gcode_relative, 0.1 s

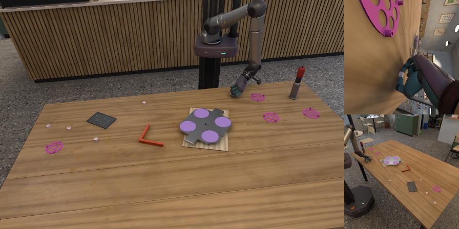R 369 139 3, 0 -74 -67, 100 0 0, 7, tips 18 31 106, 18 61 108, 6 44 67, -10 41 59, -22 41 54. Base. Camera 1681 -10 877, -77 -14 -62, -14 99 -4

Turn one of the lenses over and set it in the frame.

G91 G1 X-1.0 Y-0.3 Z1.4 A0.4 B-0.2 C0.0 S3.4
